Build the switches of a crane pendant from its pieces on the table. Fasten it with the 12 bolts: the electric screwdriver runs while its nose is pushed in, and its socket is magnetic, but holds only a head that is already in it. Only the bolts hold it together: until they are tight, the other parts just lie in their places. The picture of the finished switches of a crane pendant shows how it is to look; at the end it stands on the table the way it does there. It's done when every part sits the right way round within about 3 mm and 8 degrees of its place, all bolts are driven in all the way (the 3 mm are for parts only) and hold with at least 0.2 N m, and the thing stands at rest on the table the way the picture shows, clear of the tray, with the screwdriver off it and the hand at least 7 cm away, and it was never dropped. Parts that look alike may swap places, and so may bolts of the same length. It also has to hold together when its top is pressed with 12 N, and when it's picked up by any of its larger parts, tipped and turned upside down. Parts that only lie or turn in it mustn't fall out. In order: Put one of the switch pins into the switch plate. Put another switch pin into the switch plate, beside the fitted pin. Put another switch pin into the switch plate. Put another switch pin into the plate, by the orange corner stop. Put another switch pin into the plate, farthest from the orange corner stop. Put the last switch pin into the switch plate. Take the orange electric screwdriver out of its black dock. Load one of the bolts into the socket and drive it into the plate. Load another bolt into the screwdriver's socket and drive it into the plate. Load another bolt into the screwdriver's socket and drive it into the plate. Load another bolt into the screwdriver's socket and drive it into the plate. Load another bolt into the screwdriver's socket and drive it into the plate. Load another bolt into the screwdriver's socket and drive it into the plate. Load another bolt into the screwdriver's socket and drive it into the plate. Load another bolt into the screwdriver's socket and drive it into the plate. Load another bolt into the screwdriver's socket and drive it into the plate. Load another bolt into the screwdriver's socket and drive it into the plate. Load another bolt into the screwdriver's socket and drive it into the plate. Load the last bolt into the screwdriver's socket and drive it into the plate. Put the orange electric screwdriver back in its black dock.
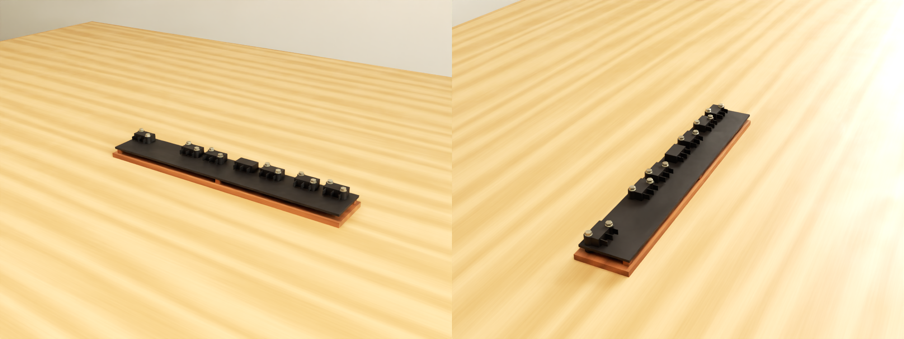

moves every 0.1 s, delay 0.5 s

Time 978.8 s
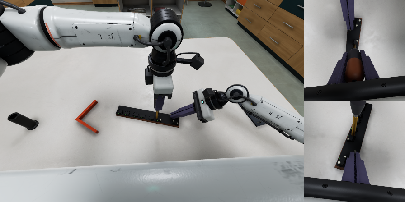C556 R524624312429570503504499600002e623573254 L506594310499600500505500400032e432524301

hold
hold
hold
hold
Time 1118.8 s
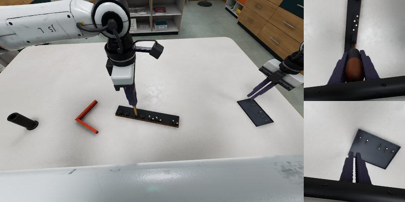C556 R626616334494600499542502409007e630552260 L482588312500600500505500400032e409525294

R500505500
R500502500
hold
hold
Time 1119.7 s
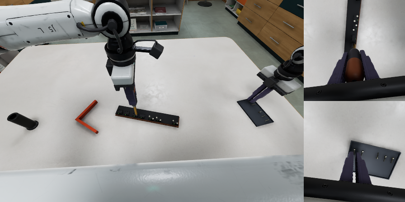C556 R631624335500600500532500405007e629554260 L482588312500600500505500400032e409525294

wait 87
L500500500
hold
L500501500
hold
hold
hold
L500500500
hold
hold
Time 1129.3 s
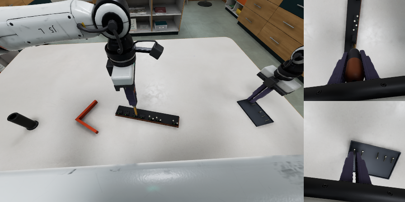C556 R631624335500600500532500405007e629554260 L482589312500600500505500400032e410525294

L501499500
hold
L500500500
hold
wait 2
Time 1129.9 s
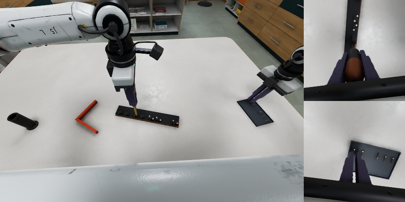C556 R631624335500600500532500405007e629554260 L482589312500600500505500400032e409526294

L500500500
hold
L500501500
hold
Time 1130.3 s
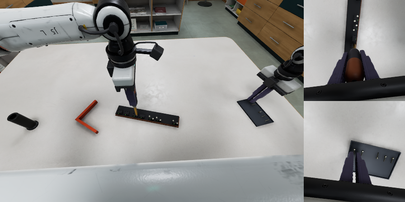C556 R631624335500600500532500405007e629554260 L482590312500600500505500400032e410526294

hold
hold
hold
hold
hold
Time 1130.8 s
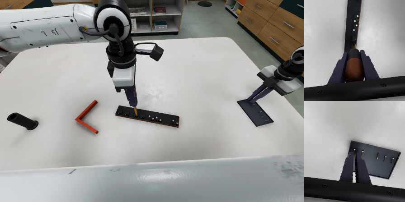C556 R631624335500600500532500405007e629554260 L482590312500600500505500400032e410526295

L500500500
L500501500
L500501500
L500501499
L500501499
L500501500
hold
L500500500
L500500500
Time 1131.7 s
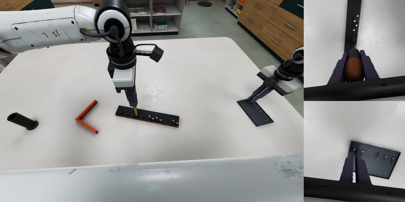C556 R631624335500600500532500405007e629554260 L482591312500600500505500400032e410526295

L500500500
L500500500
hold
hold
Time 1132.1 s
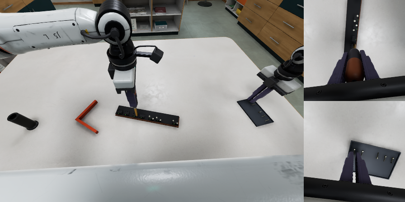C556 R631624335500600500532500405007e629554260 L482592312500600500505500400032e410527295

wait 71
R500501500
R500503500
R500505499500499500500
R501507499
R501506500500499500500
R500504500
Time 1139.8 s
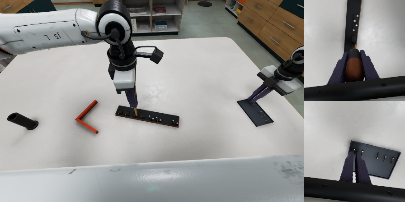C556 R631624335500600500532500405007e629554260 L482592312500600500505500400032e410527295

R499503500
R500504500
R500504500
R500503500
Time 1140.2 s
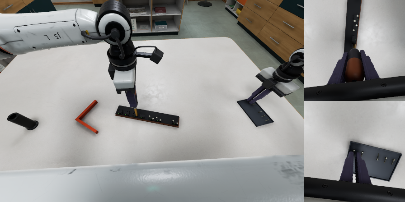C556 R632627335500600500533500406007e629555260 L482592312500600500505500400032e410527295

hold
hold
hold
hold
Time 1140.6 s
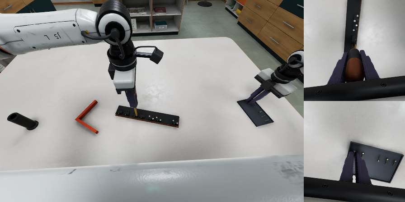C556 R631628335500600500534500406007e629556260 L482592312500600500505500400032e410527295

hold
R500501500500500500493
hold
hold
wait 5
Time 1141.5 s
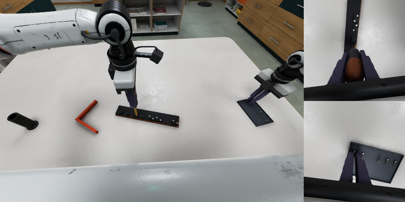C556 R631629335500600500534500406007e629556260 L482592312500600500505500400032e410527295

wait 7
R500500500
R499498500
R499493500
R499486500500499501500
R494485500500495502500
R483489498500489503500
R470494495502482505500
R458496492503475507500
R450496491504470509500 L500500500
